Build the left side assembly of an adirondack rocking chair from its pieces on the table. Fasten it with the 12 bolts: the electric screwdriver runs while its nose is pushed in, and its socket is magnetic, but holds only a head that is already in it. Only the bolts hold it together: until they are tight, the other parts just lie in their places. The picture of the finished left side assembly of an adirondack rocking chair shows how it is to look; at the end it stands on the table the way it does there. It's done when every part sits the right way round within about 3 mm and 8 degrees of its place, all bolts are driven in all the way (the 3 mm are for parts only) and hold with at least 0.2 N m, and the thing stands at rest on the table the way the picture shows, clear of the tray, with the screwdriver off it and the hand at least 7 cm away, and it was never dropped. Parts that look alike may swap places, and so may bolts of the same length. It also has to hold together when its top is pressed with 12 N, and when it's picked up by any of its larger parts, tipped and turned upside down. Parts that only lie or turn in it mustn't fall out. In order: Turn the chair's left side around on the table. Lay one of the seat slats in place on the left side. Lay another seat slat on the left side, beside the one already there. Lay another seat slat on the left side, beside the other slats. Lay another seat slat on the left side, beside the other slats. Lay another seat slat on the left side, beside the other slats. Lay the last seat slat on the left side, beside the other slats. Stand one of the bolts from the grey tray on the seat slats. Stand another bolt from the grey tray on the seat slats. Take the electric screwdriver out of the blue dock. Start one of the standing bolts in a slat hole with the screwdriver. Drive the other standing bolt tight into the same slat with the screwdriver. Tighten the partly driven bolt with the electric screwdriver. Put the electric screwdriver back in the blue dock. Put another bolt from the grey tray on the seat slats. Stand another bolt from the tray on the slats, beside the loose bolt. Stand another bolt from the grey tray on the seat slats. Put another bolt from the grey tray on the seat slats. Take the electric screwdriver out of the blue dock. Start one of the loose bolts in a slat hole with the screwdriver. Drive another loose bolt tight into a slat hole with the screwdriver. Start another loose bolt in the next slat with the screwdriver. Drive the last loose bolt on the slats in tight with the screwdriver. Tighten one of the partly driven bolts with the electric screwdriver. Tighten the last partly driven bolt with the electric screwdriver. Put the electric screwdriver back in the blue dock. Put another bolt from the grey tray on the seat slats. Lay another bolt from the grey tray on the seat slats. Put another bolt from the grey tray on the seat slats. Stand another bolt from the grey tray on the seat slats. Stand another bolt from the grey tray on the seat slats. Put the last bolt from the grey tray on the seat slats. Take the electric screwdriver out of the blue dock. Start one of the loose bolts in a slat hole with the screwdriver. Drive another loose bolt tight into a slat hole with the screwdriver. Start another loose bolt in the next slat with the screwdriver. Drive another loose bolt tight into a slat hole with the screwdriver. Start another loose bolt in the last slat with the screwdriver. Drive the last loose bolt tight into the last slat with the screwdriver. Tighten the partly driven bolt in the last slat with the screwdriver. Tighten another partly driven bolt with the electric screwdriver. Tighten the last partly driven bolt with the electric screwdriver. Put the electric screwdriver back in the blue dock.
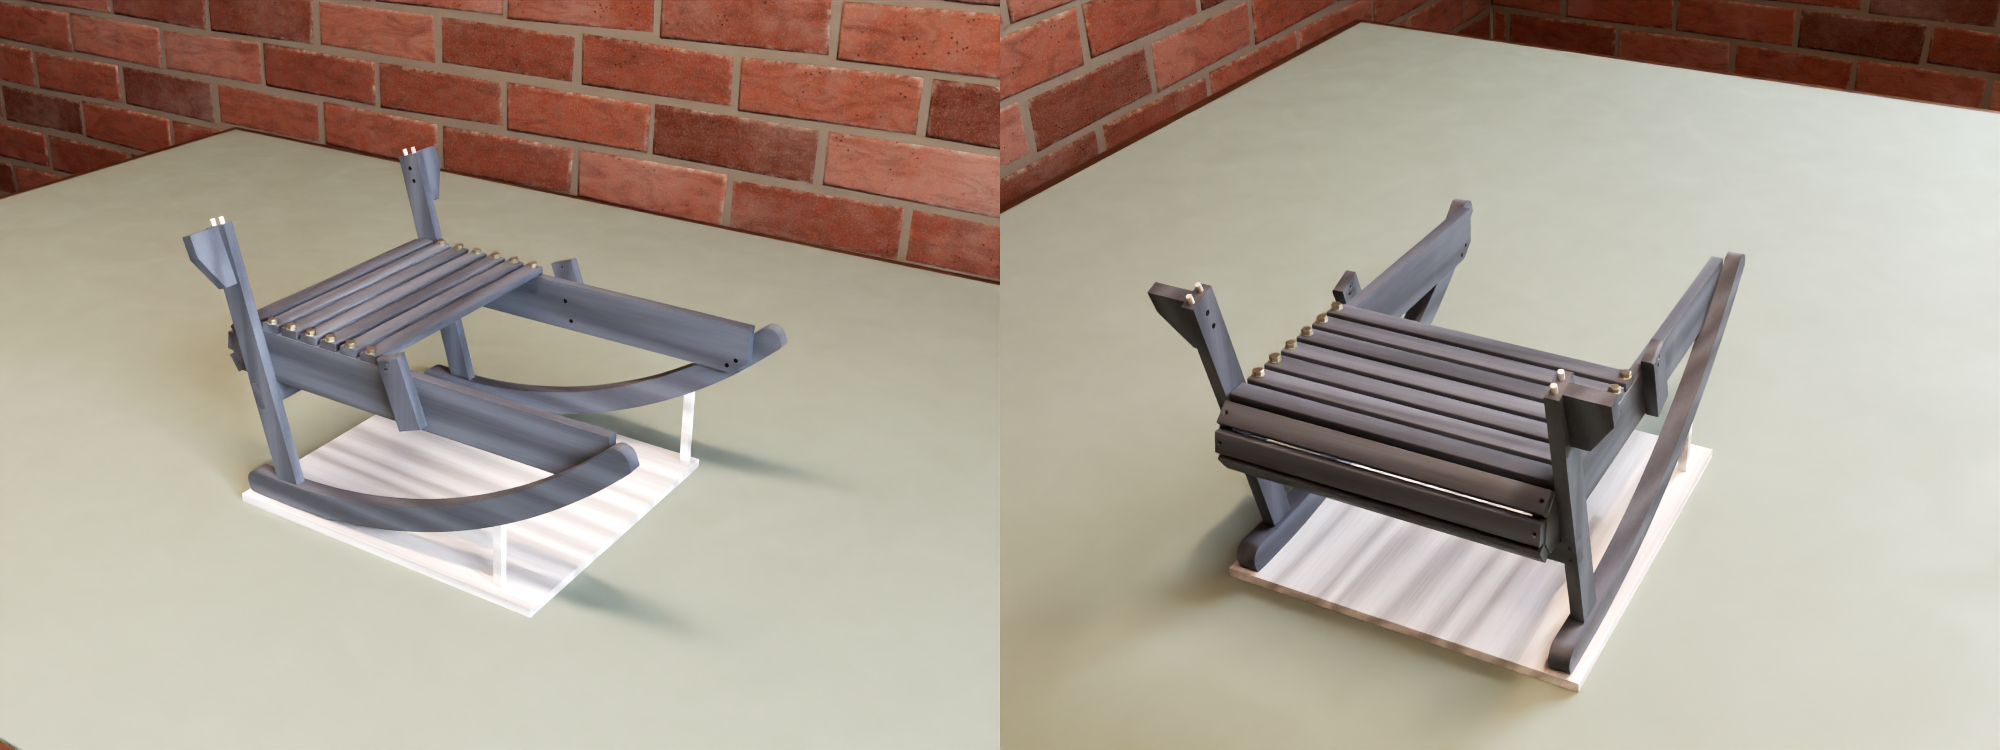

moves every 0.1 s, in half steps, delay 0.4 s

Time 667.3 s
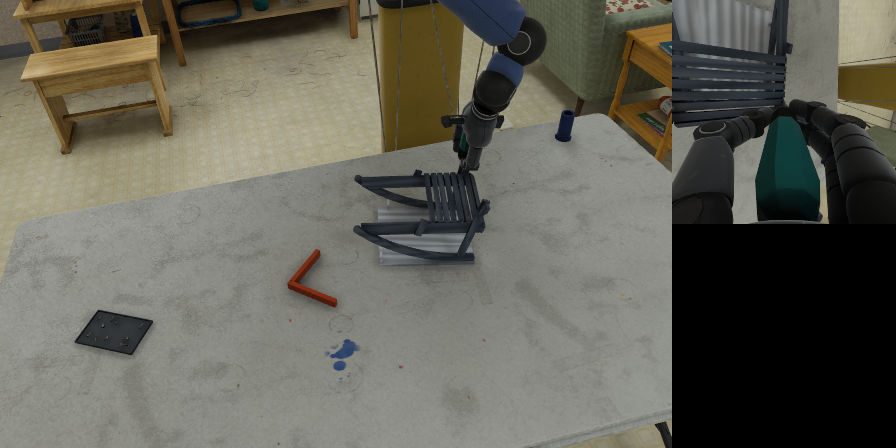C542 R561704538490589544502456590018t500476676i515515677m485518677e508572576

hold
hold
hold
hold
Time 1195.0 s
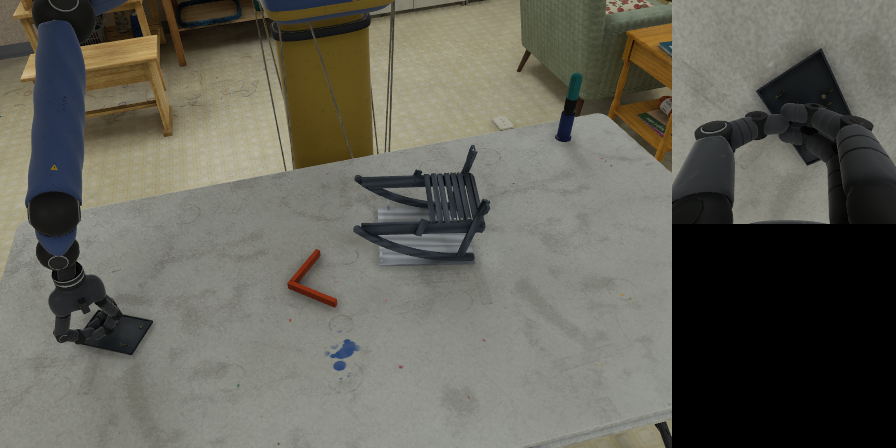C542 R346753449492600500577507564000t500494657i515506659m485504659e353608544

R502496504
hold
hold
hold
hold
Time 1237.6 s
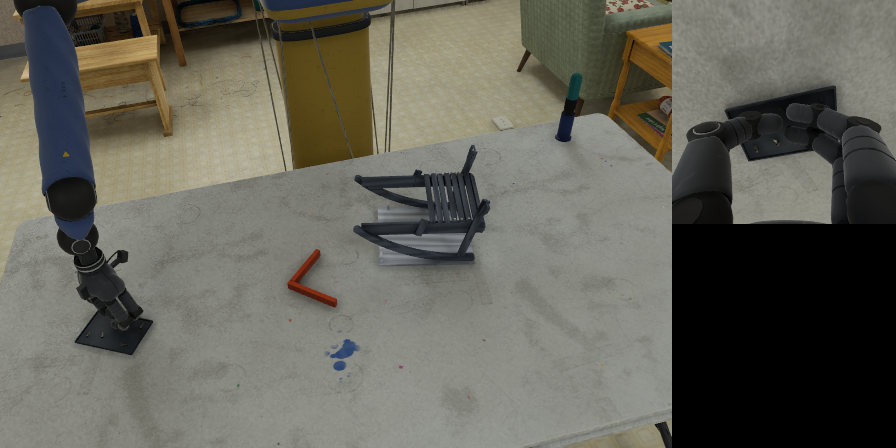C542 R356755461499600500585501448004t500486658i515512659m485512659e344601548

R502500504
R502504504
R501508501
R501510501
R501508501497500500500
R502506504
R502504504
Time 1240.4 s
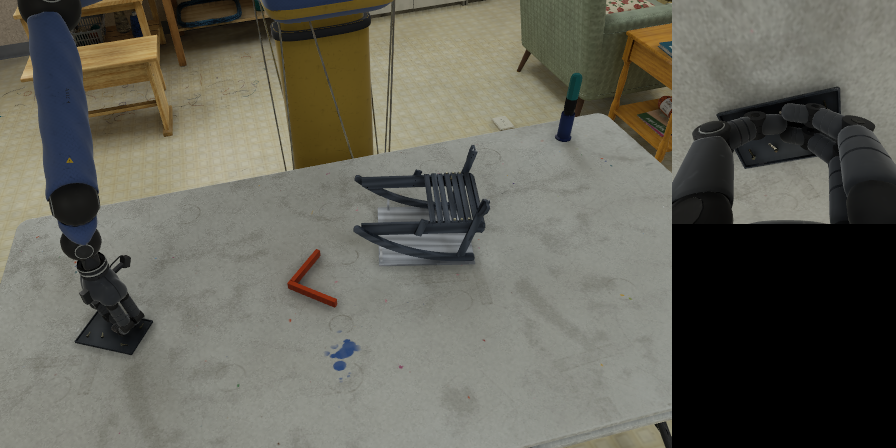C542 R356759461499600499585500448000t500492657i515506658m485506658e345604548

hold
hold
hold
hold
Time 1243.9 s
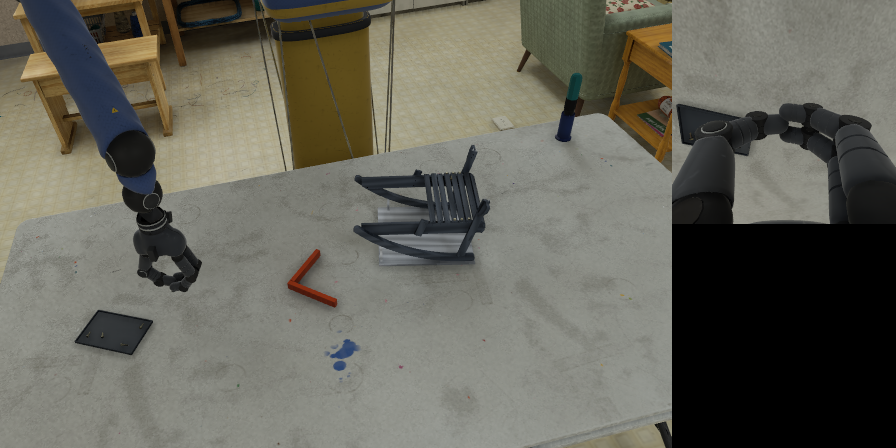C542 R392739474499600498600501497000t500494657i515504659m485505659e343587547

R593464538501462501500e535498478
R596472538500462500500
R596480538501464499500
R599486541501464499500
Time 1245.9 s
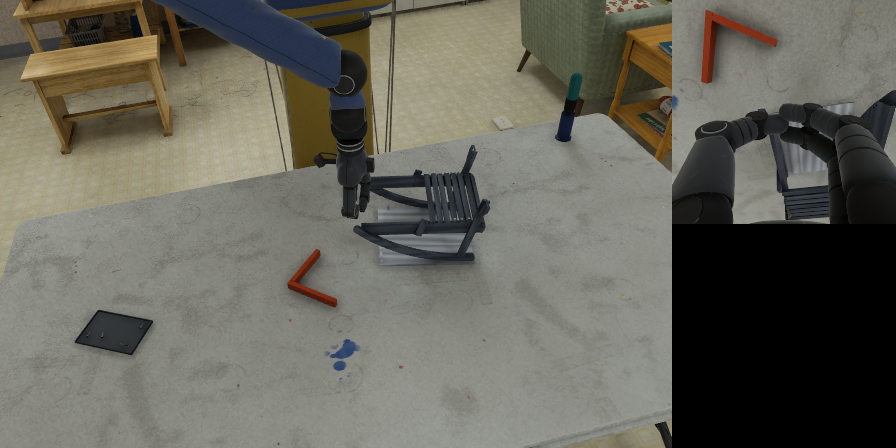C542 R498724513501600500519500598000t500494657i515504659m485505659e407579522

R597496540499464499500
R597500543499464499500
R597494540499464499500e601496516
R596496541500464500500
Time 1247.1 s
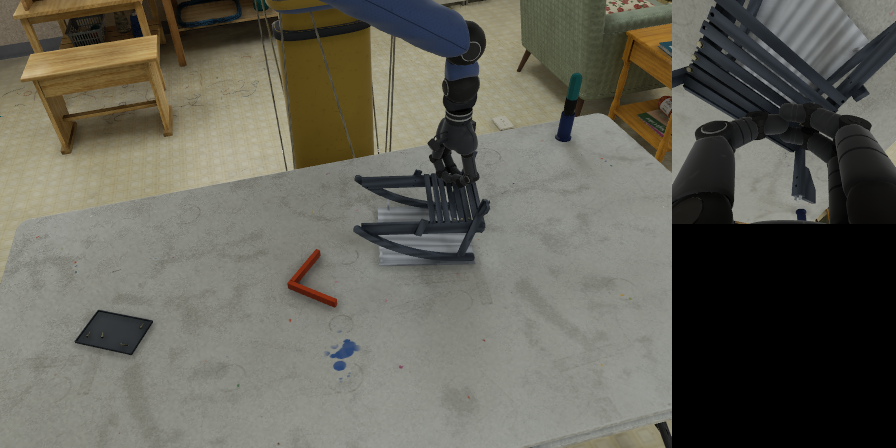C542 R556723535501600501446500584000t500494657i515504659m485505659e466578527

hold
hold
hold
hold
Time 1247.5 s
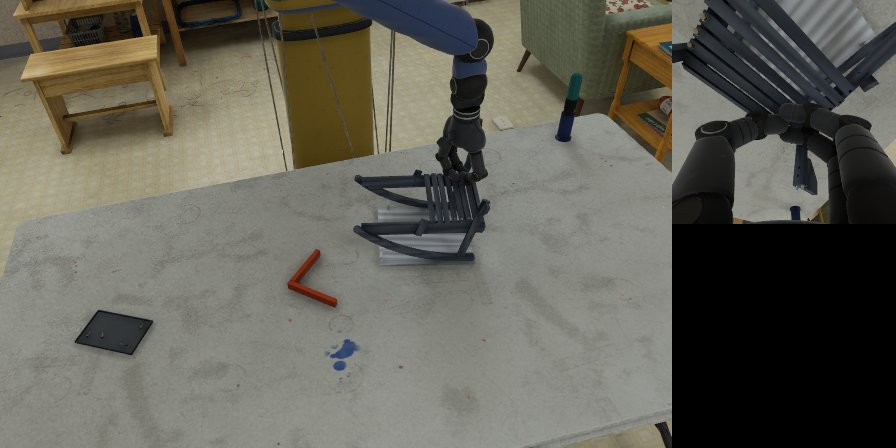C542 R561723537502600501441500581000t500494657i515504659m485505659e469578528

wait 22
R502500504
R502502504499500501500
R501506501
R501510501497500500500
R501512501496500502500
R502508504
R503506503
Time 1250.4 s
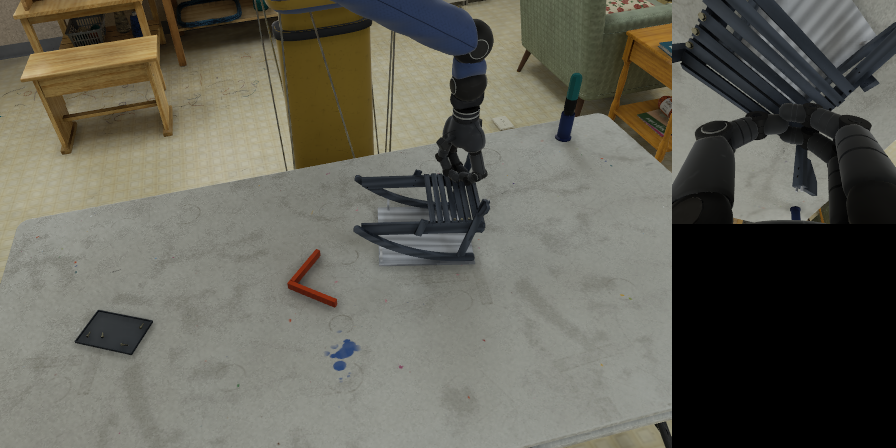C542 R561723537502600501441500581000t500494657i515504659m485505659e469578528

hold
R500500503
hold
Ri500499500
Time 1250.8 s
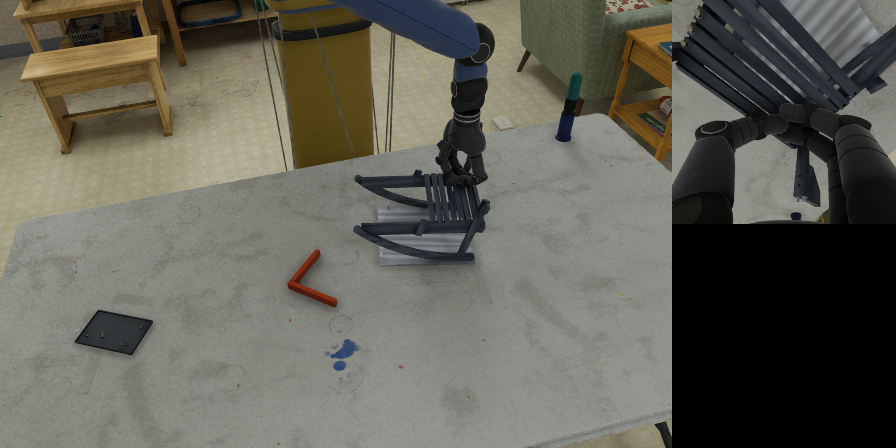C542 R561726537501600499441501581000t500494657i515504658m485505659e471579529

R501498501
hold
hold
R503498503500502500500
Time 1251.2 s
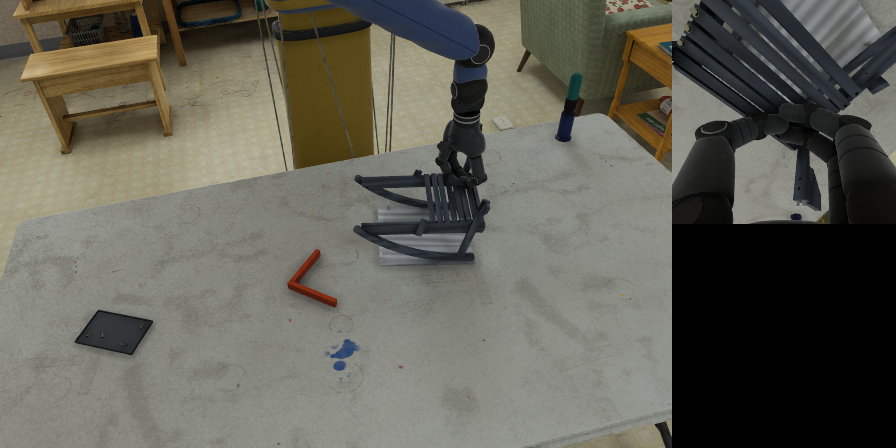C542 R561726537501600499441501581000t500494657i515504658m485505659e471580529

Ri500500499
hold
hold
hold
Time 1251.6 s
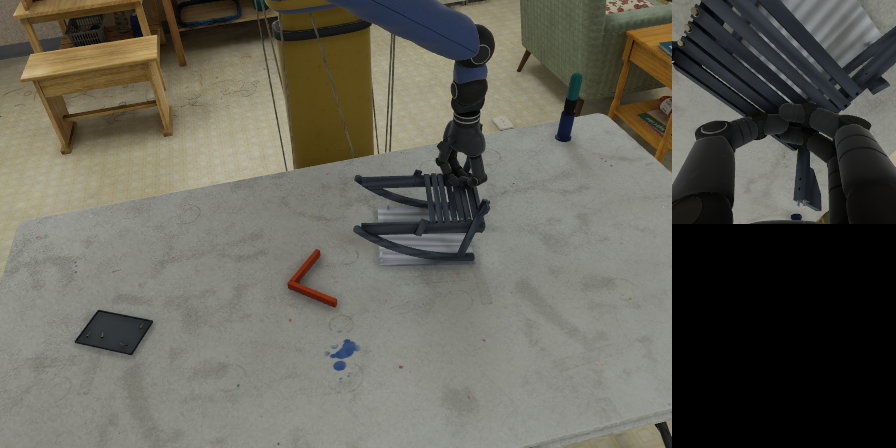C542 R561727537501600499441501581000t500494657i515503659m485505659e471580529

Rt500503499i500499500
Rm500497499
Rt500502499
Rt500500499i500501500m500499499
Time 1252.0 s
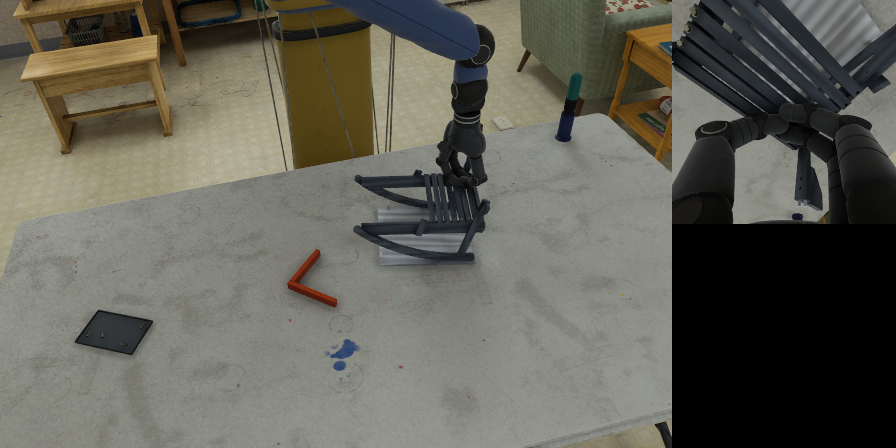C542 R561727537501600499442501582000t500494657i515504658m485505659e471580529

Rt500499500
hold
Rt500501499
Rt500501500
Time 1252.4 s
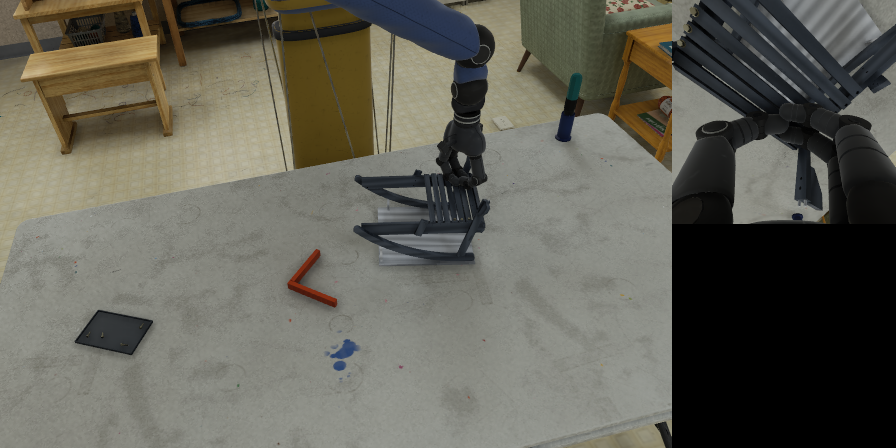C542 R561727537501600499442501582000t500494658i515504659m485506660e471580529

Rm500499500
Rt500497501i500504501m500503501
Rt500493501i500507501m500506501
Rt500492501i500508501m500507500
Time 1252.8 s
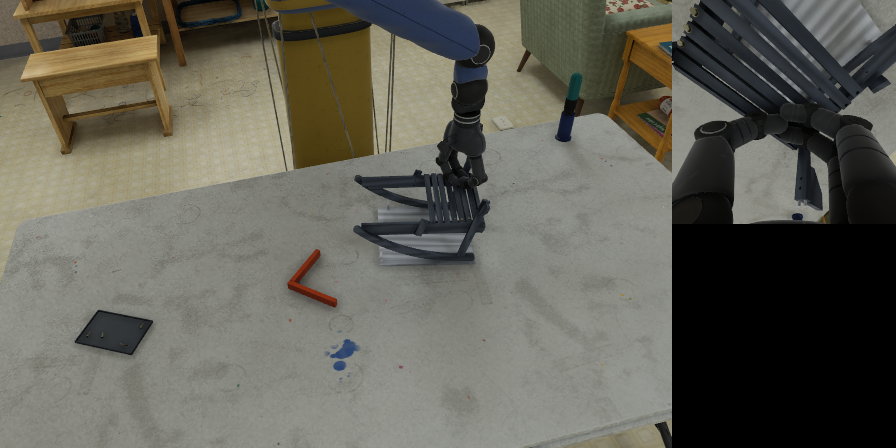C542 R561727537501600499442501582000t500493658i515505659m485506659e471580529

hold
hold
hold
hold
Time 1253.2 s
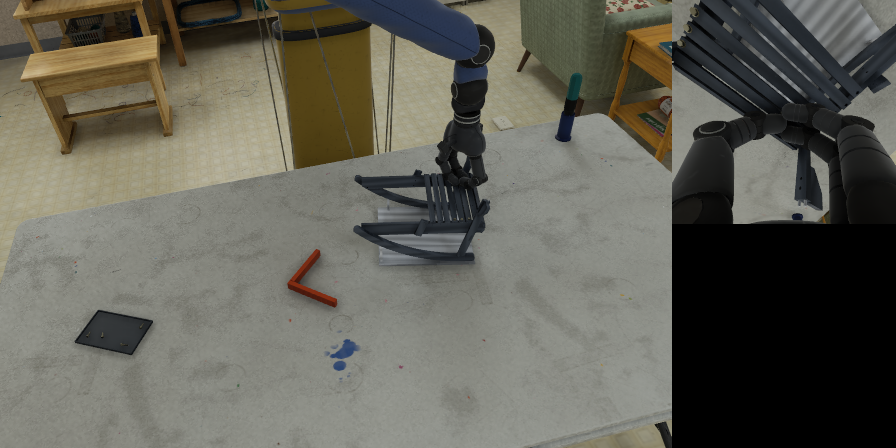C542 R561727537501600499442501582000t500492658i515507659m485507660e471580529

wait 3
R500496503
R502490504t500492500i500508500m500508500
R502482504
R501478501m500507500
R501476501
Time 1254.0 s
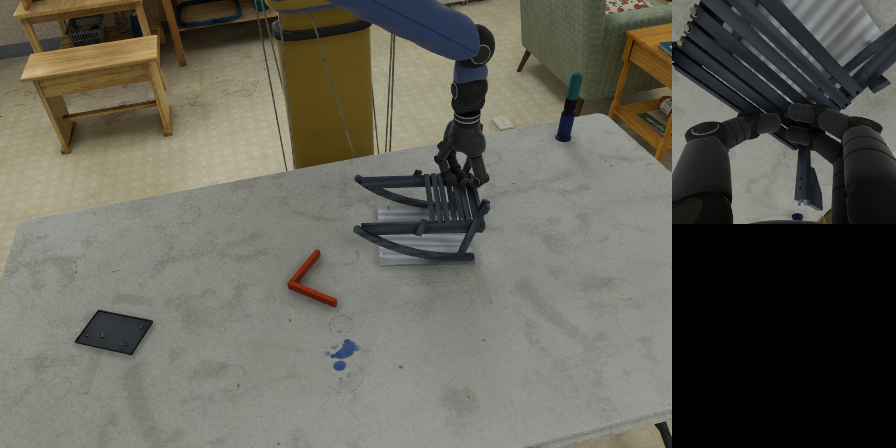C542 R561727537501600499442501582006t500485659i515513660m485513660e471580529

R500478503
R500482503
R501488501
R501494501
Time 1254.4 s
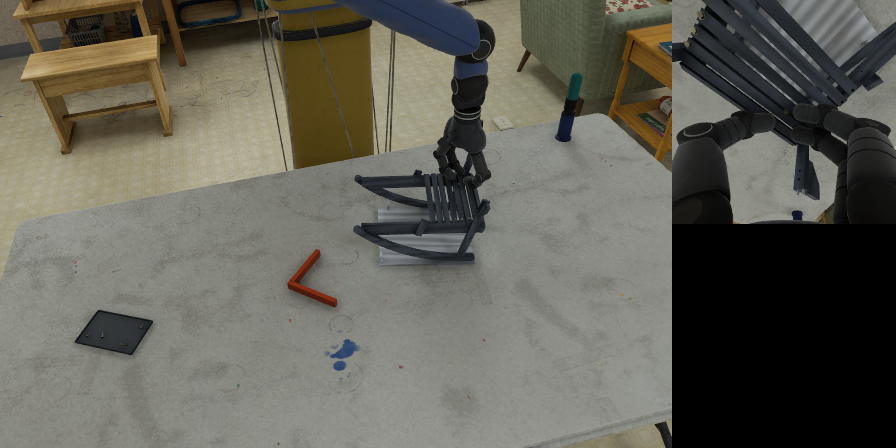C542 R561724537501600499442501582019t500478659i515520660m485520660e470578528

hold
hold
hold
hold
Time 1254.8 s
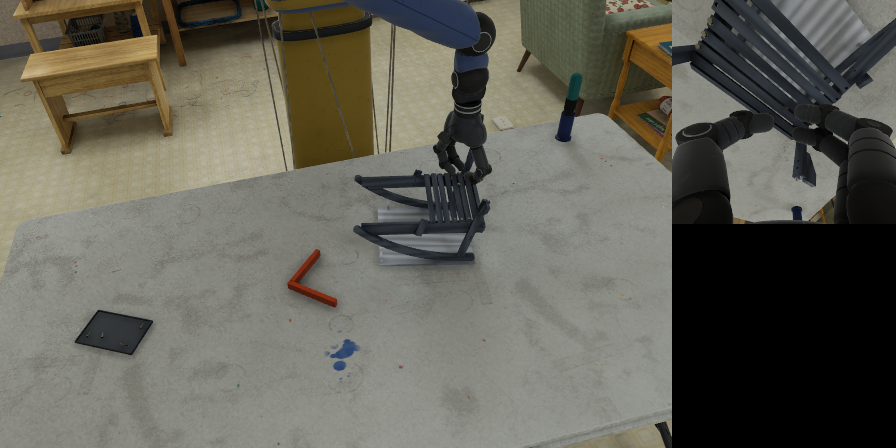C542 R561720537501600499442501582022t500477659i515521660m485522660e470576528

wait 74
R497498500
R487498496
R473498491500498500500
R457498484
R439498478500498500500e449490484
R423500471500496500500
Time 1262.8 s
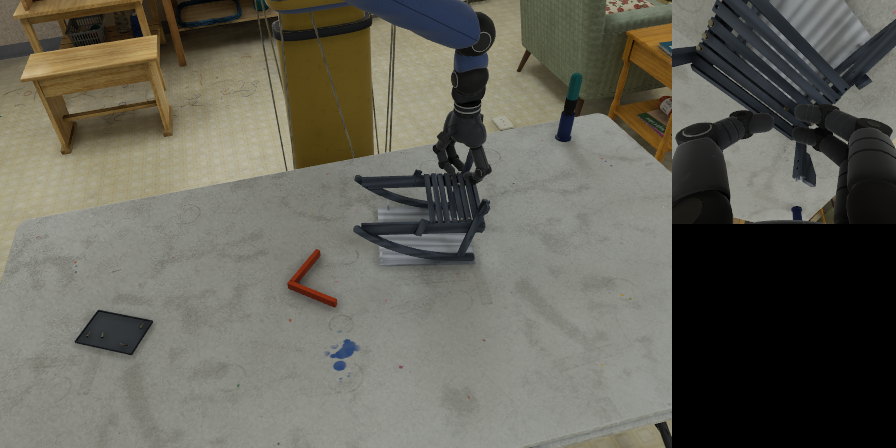C542 R560720537501600499442501582022t500477659i515521660m485522660e469576528

R417500466500494500500
R410502464501494501500
R408498460500496500500e420484485
R406498463500496500500
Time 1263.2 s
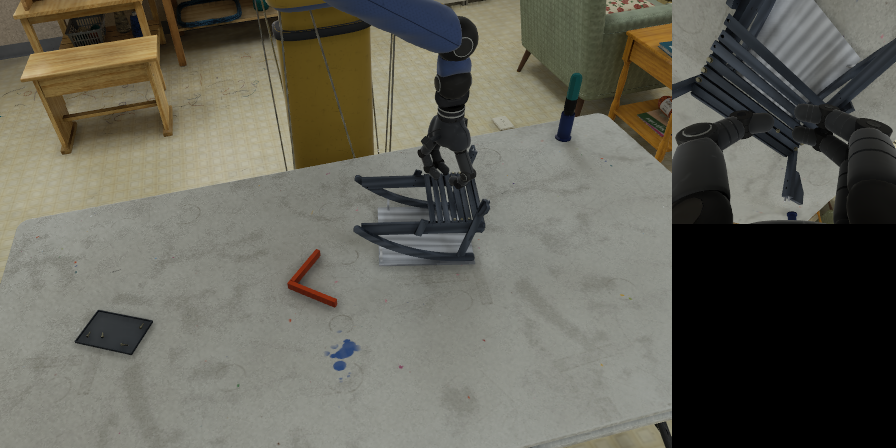C542 R549720533501600499441501581022t500477659i515521660m485522660e461574525

R407498464500496500500
R406500466501494501500e397520493
R406494463
R403496466500496500500
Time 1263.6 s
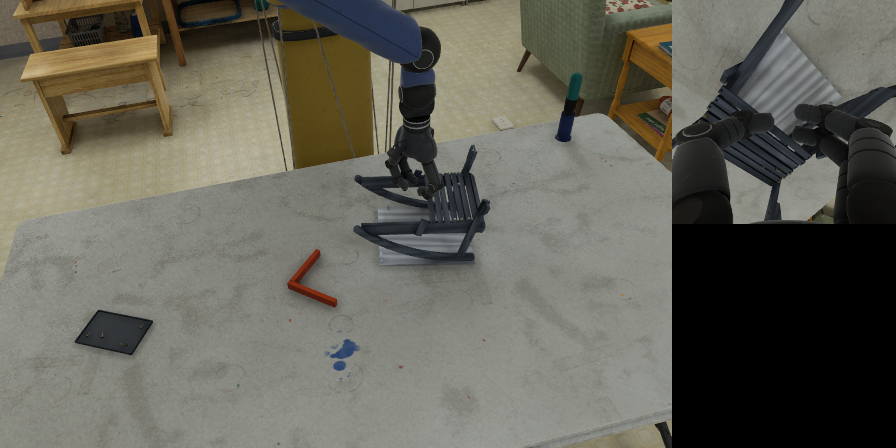C542 R529720524501600499438501578022t500477659i515521660m485522660e443571522

R408492463499494501500e402510504
R407496464499494501500e398526508
R406496463501496501500t500496500i500504500m500504500
R407494459500496500500
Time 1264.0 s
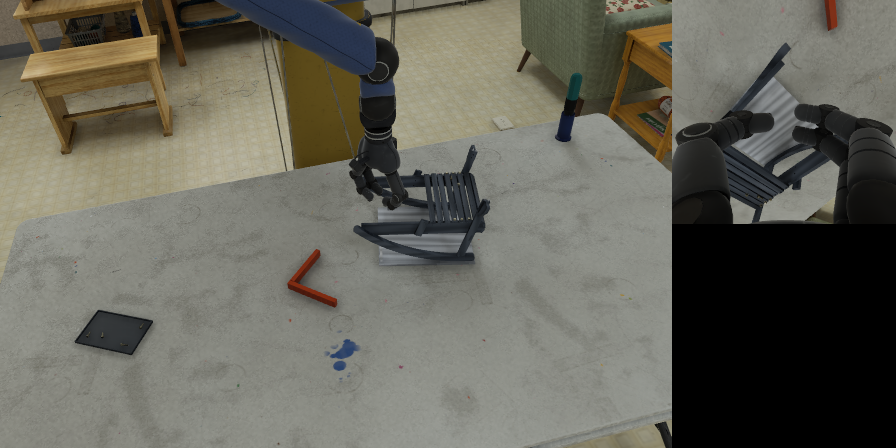C542 R508720516501600500435501576022t500477659i515521660m485522660e422571521

R406504463500494500500
R404496462499494501500e407520522
R403496463499496501500
R404500467500496500500
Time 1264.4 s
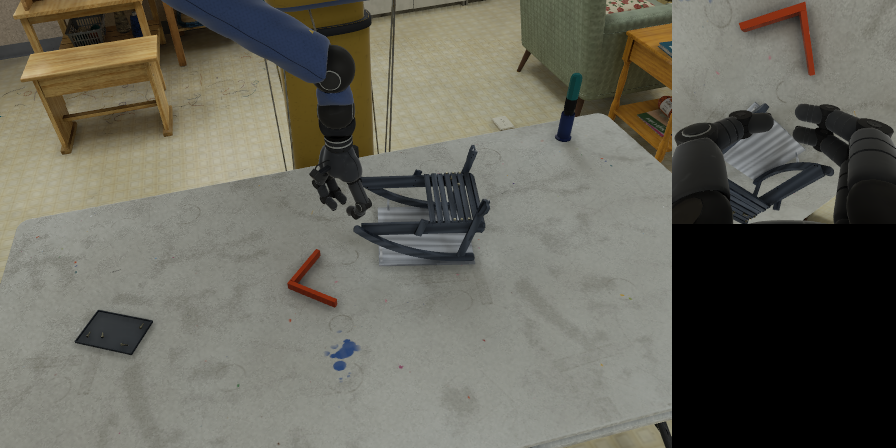C542 R486720508501600500432501573026t500475659i515523660m485523660e400572523

R404496464500494500500
R406500469
R406498466499496501500e429520529
R408498463499494501500
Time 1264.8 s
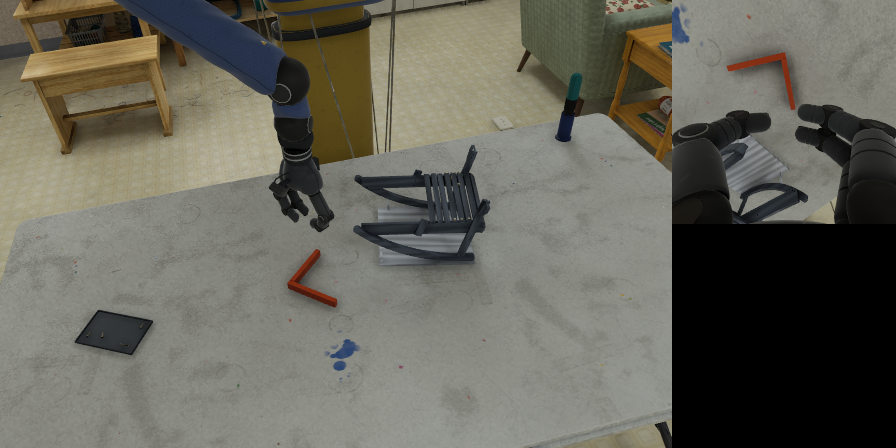C542 R464720500501600499429501570030t500473659i515525660m485525660e381574528

R406500460
R410502461500496500500
R413508461500494500500
R414516463499494501500
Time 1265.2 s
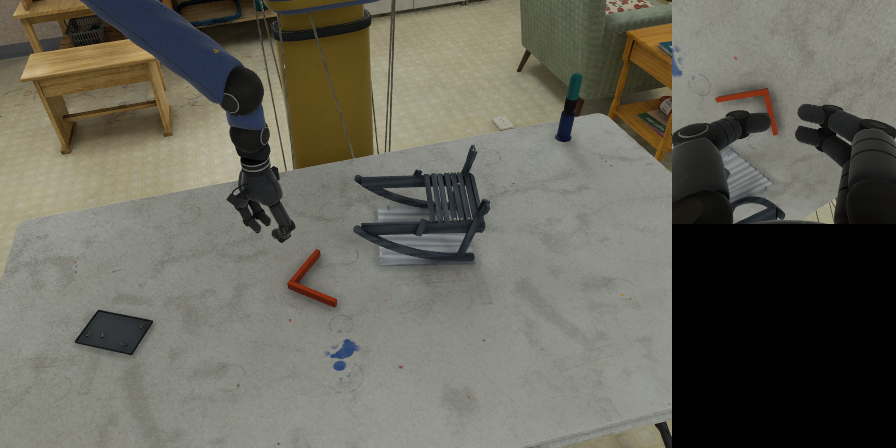C542 R443720492501600499426501567030t500473659i515525660m485525660e365575534

R411522466499496501500
R414528466499496501500
R413532467499494501500
R414534468499494501500
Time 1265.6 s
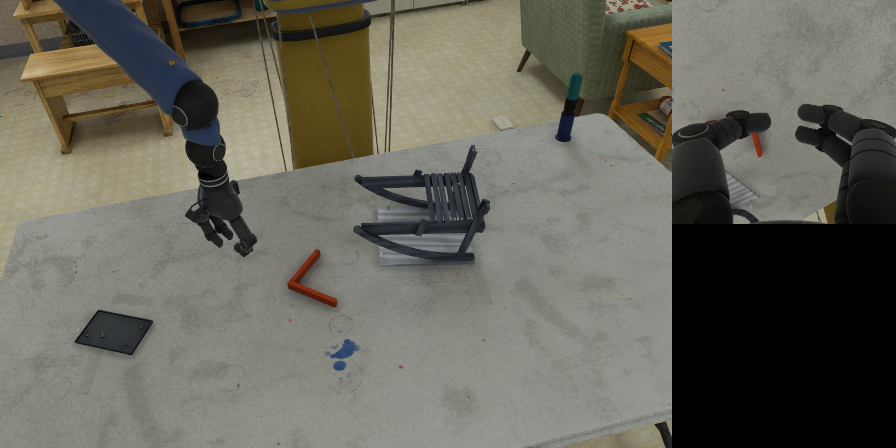C542 R423722483501600500423501564030t500473659i515525660m485525660e354575540

R416532470499496501500e479540516
R413532470499496501500
R411534469499496499500
R413532464497494500500
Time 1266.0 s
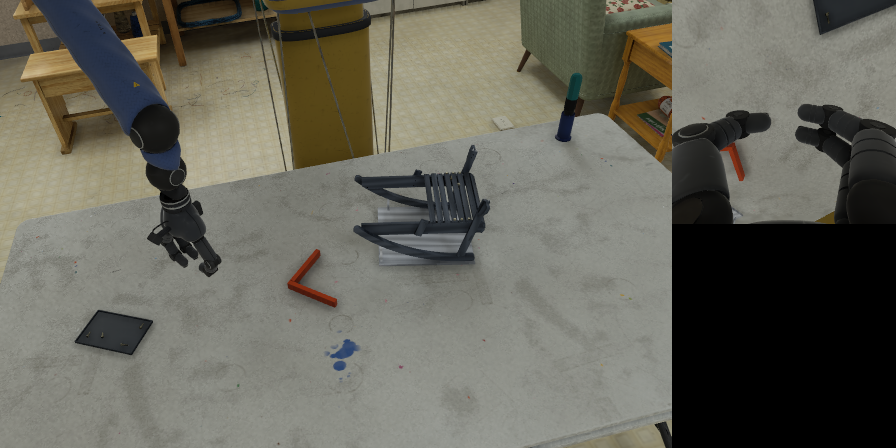C542 R403730476500600500421500561030t500473659i515525660m485525660e348579544

R411534466499494501500
R416532467499496501500
R416532467497496500500e511546500
R416534467497496500500
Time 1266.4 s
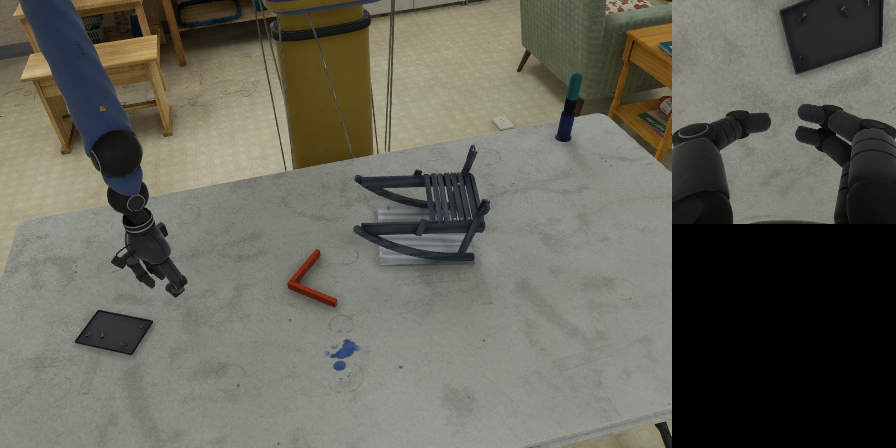C542 R383738469501600500419500558030t500473659i515525660m485525660e344585547

R423532474499496501500
R437524479499496501500
R454514484
R470508491
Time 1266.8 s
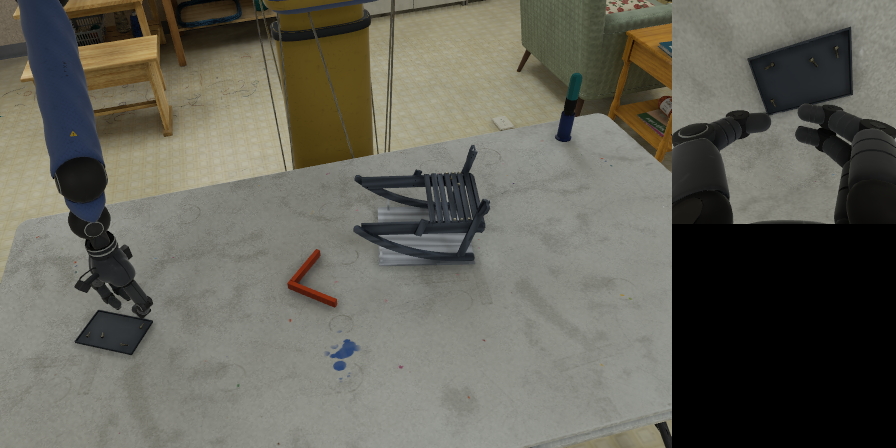C542 R364746461501600500417500555030t500473659i515525660m485525660e345592547

R484502496499498501500
R494498500
R501498501499500501500
R503496503
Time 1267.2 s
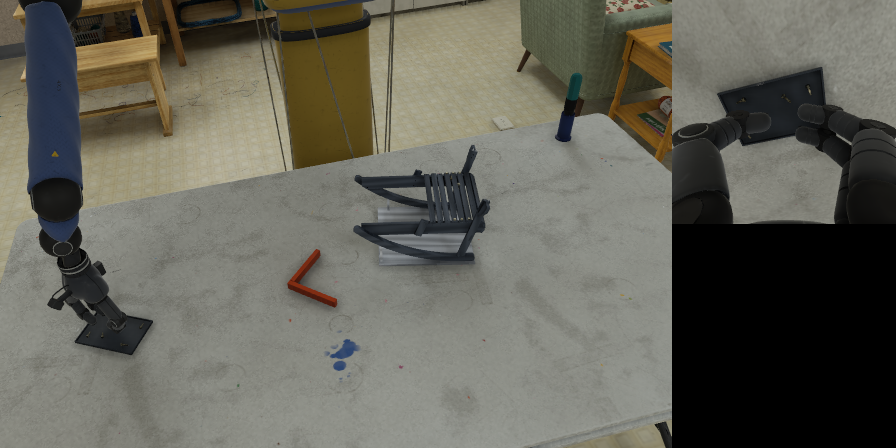C542 R351752457501600500415500553030t500473659i515525660m485525660e348598546

hold
hold
hold
hold
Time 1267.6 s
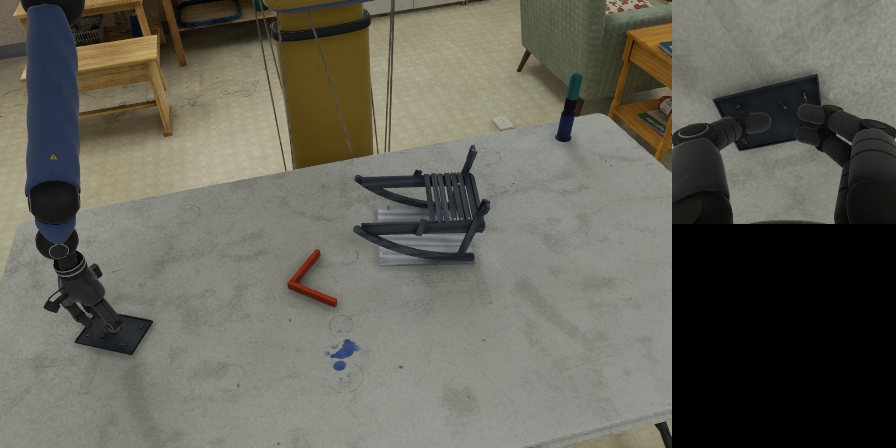C542 R349752456500600500415500553030t500473659i515525660m485525660e349599546

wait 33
R500496503t500506500i500496500m500497500
R500500503t500513500i500488500m500488500
R500506503500502500500m500488500
R500514503499504499500t500501499i500499499m500499499
R500518503497504500500t500502497i500499498m500499498
R500516503499504501500t500504497i500497498m500498498
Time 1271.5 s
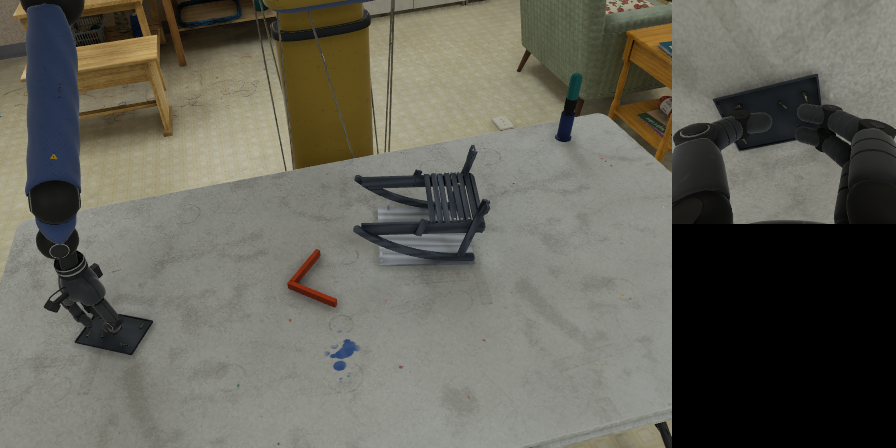C542 R349752456500600500415500553025t500476659i515523660m485524660e349599546

R503510500t500506498m500496499
R503508500
R501504501t500503499i500497499m500497499
R502502504
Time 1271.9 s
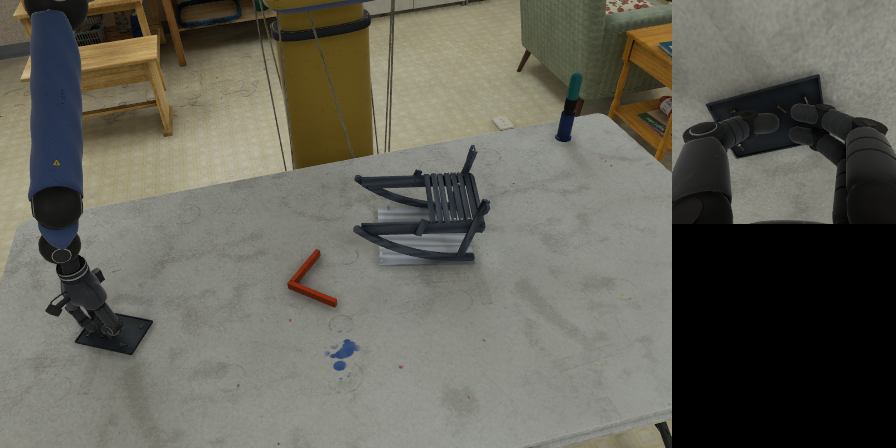C542 R349756456500600499416500555011t500484657i515517659m485517659e350602546

R503502503t500502500i500498500m500497500
R503502503i500498500
R503500506t500496503i500502503m500501503
Ri500503503
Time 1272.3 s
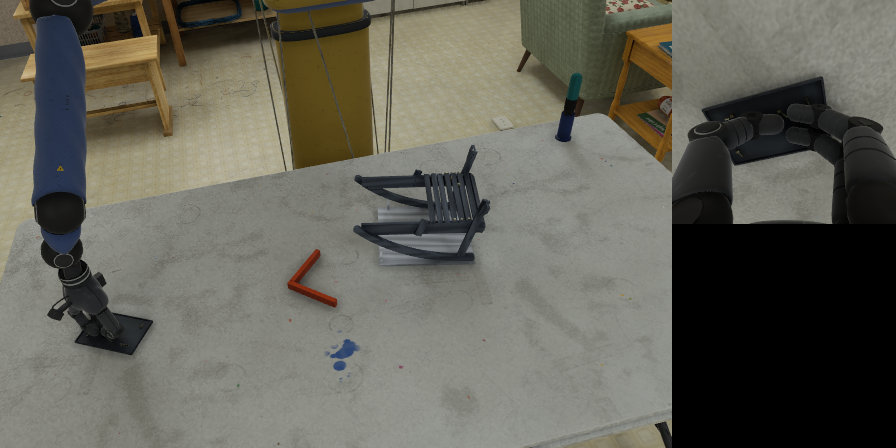C542 R349759455500600499417500556002t500489656i515513658m485513658e352604545

Rt500495503i500504503m500503504
Rt500496503i500504503m500504504
R502502504t500496503
Ri500504503
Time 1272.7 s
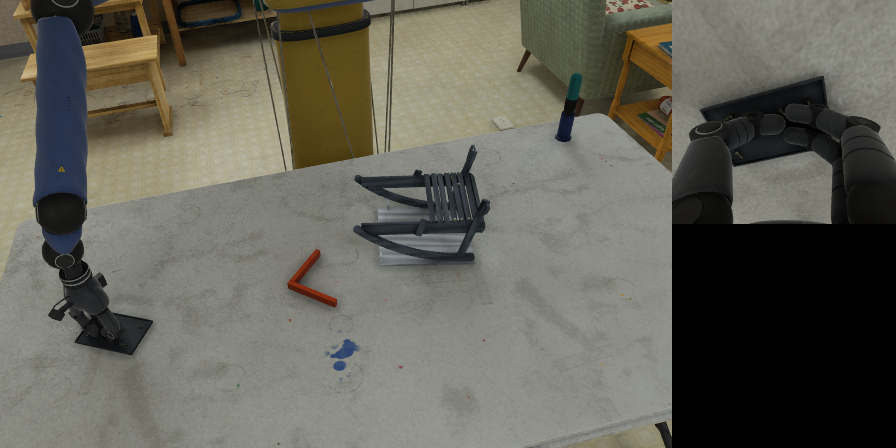C542 R349759455500600499417500555000t500489656i515511658m485511658e353605545

Rm500504503
Rt500504501i500496501m500497501
Rm500496501
Rt500505500i500495500
Rt500500499i500499500m500499500
Rt500502499i500498499m500498499
Rt500504498i500497499m500497499
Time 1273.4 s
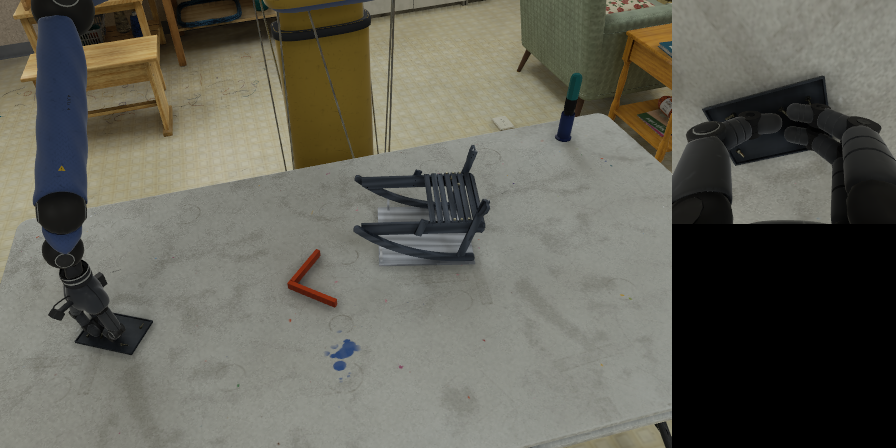C542 R349759455500600499417500555003t500486658i515512660m485511660e353605545

Rt500505498i500496499m500497499
Ri500497499
Rm500498499
Rm500497500
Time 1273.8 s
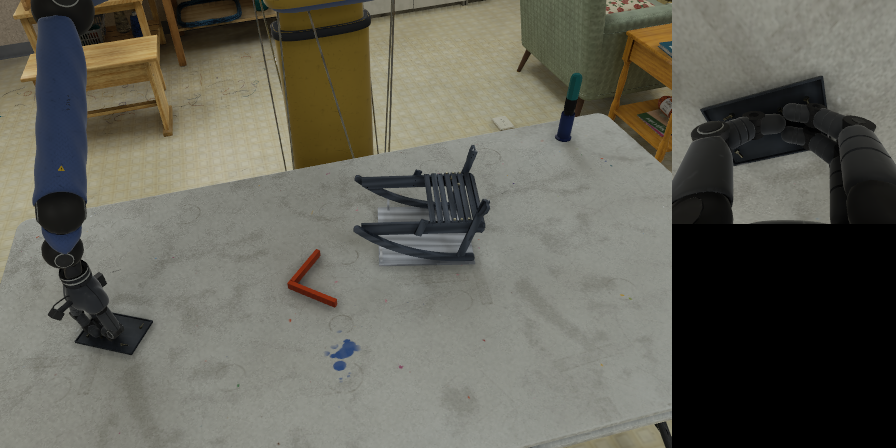C542 R349759456500600499417500556000t500490657i515508659m485507659e353605545

hold
hold
Ri500498500
Rt500503499
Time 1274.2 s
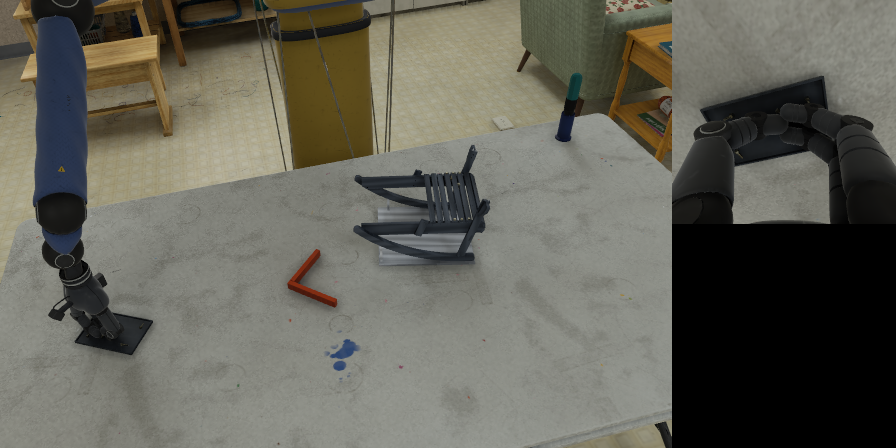C542 R349759455500600499417500556000t500493656i515505658m485506658e353605545

hold
hold
R502498504
R502494504
R502492504
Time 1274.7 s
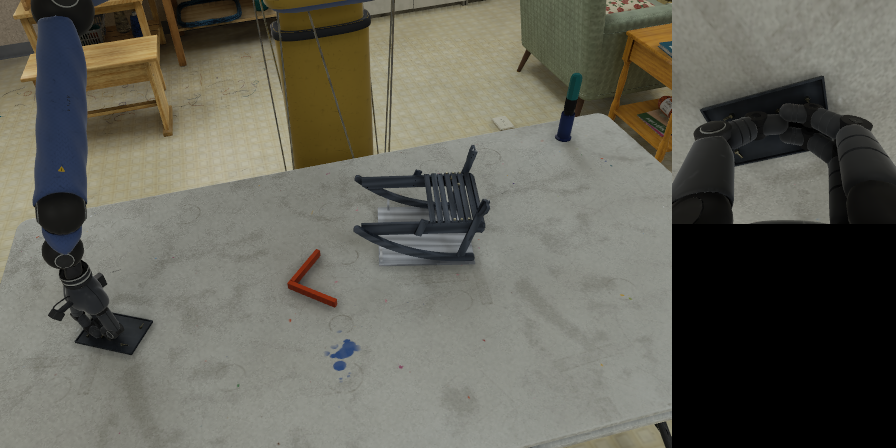C542 R349759456500600499417500555000t500493656i515504658m485505658e353605545

R502488504
R502486504t500502499
R501484501i500499500
R501488501
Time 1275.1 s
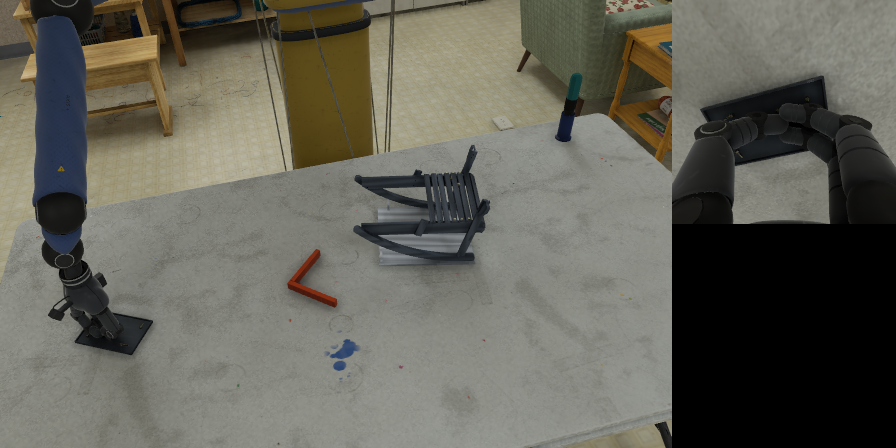C542 R349759456500600499417500555000t500494657i515504658m485505658e352605545

R502492504
hold
hold
hold
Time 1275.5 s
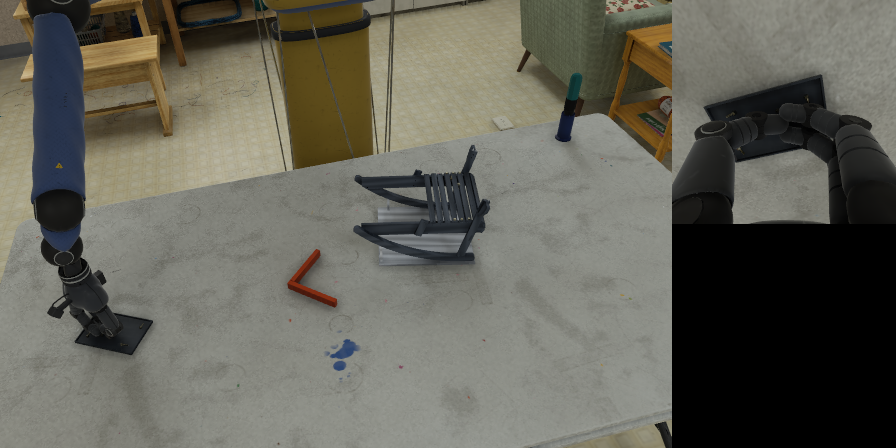C542 R349757456500600499417500555000t500494657i515504658m485505659e351603545

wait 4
R503496503
R509492505t500504498i500498499m500496499
R519488509
R534480516500502500500m500497499
R547474523500504500500t500502499i500499500m500498499
